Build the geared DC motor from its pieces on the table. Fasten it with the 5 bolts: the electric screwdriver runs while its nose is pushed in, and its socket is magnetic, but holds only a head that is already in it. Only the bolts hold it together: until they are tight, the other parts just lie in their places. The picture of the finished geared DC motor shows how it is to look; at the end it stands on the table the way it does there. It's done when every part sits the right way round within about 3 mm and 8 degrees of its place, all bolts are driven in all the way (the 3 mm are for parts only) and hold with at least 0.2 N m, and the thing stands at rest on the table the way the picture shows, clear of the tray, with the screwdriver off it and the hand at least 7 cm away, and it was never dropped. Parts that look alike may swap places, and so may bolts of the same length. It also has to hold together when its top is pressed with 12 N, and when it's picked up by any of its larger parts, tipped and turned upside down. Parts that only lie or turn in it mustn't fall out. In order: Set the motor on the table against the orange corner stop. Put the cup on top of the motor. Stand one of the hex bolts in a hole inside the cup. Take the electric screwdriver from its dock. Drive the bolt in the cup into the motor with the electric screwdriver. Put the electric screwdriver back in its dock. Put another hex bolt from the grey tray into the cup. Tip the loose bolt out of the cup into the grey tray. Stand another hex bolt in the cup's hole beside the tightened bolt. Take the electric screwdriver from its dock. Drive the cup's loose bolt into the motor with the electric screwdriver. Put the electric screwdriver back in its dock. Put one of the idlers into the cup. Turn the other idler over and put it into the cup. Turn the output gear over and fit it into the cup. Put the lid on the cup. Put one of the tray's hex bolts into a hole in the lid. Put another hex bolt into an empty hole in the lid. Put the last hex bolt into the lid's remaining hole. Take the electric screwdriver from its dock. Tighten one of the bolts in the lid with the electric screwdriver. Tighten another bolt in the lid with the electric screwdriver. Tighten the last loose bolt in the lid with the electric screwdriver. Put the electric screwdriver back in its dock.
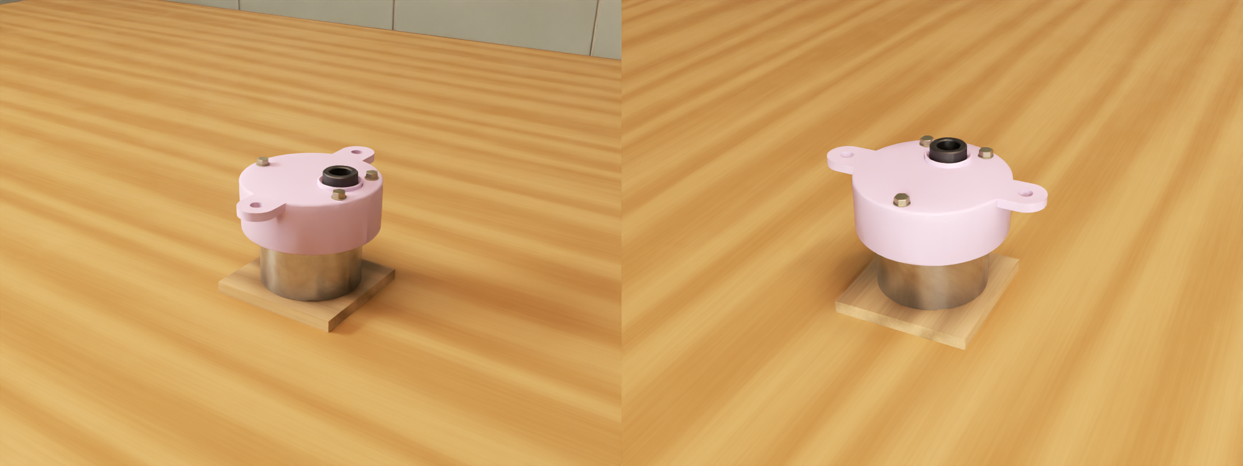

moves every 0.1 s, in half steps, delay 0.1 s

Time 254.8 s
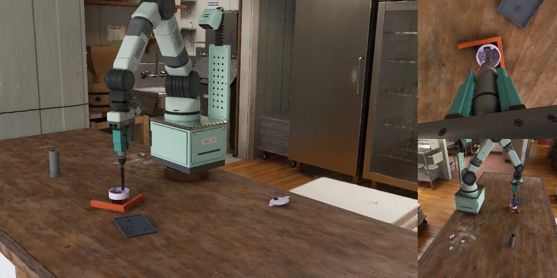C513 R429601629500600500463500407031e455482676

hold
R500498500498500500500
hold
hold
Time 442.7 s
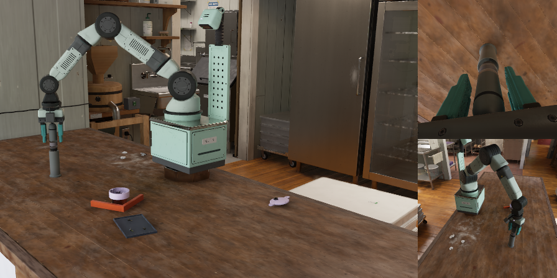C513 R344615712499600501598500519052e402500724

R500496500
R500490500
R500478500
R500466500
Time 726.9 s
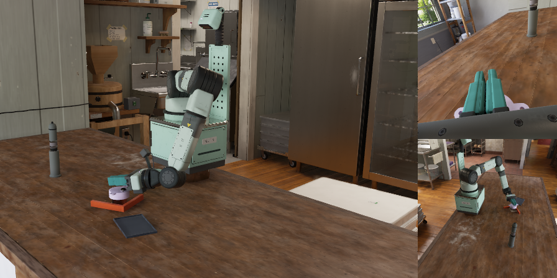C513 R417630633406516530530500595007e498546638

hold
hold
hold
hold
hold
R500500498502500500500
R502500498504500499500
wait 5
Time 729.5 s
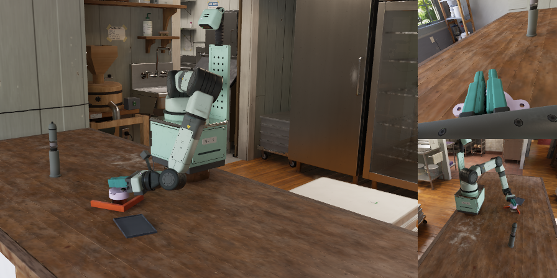C513 R418631633406516530530498595012e498547637

hold
R500496500
R500492500
R501482496
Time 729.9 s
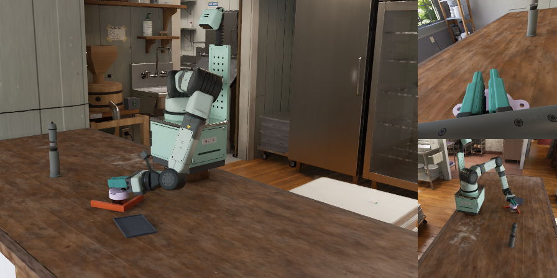C513 R418631633406516530530498595012e498547638

R502476488
R510480473
R516488460498500502500
R519496455
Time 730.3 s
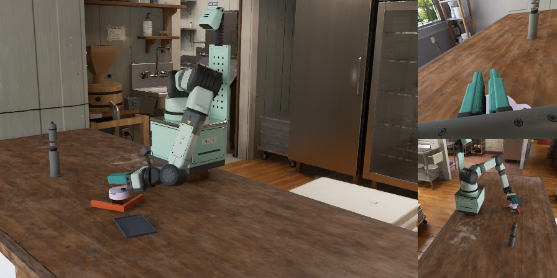C513 R418627631406516530530498595012e498544638

R517500457
R512502460
R511504466498498500500
R509504475
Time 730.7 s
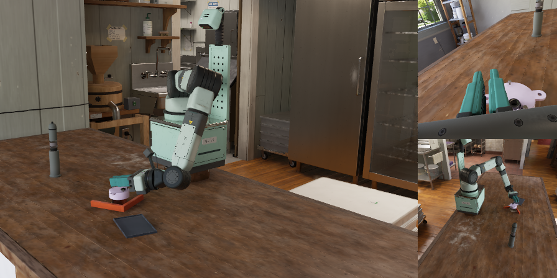C513 R422627621406516530530499595012e497546638

R505502485
R504500493500500502500
hold
R500500500
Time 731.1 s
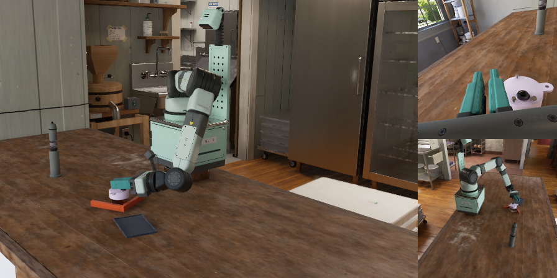C513 R423627618406516529530500596012e497547637

hold
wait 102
R500498500
R500494500
R497480504498502498540
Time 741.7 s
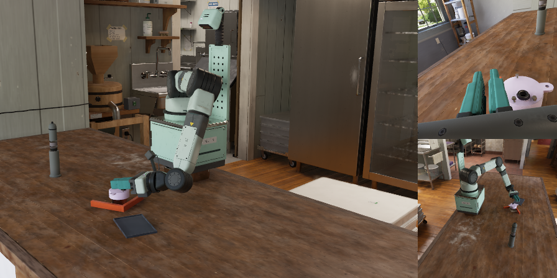C513 R423627618406515529529500596012e497547637

R494460511498506491500
R483448523495512485500
R467442540492518480500
R456444554491520476500
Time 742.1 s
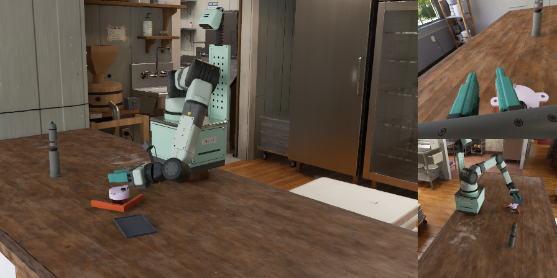C513 R422620620408521533533500594035e495537638

R452452564489522473500
R451460568487524473500
R447464571487522475500
R445466570484522476500
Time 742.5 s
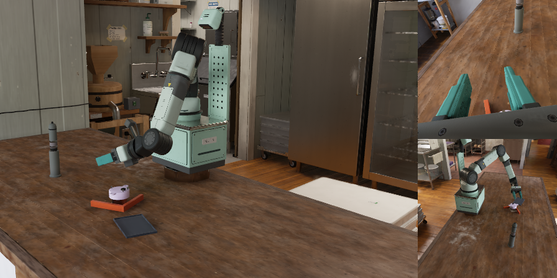C513 R412610633420541544548500588052e482516644

R444470572484524476500
R445472570484524476500
R442472572482522476500
R440472572480522478500
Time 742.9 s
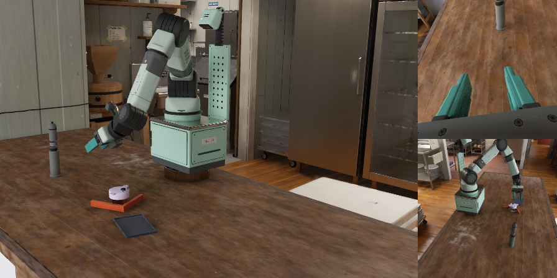C513 R402604646434556549560500580052e467501653

R440474575480524478500
R440474575480522480500
R441476570479520481500
R437474567477522481500
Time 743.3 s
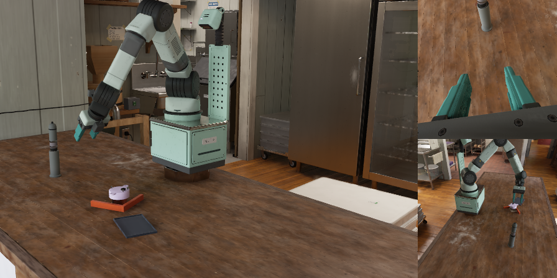C513 R389598662453573549572500569052e453489667

R438474563477524481500
R438472563477522483500
R438470565477522485500
R439472561474522487500
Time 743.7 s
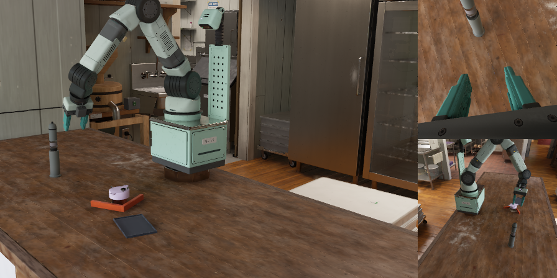C513 R377593676471586543582500557052e440483683

R436474564474522487500
R438480563474522487500
R438482563474522489500
R439486561473522490500
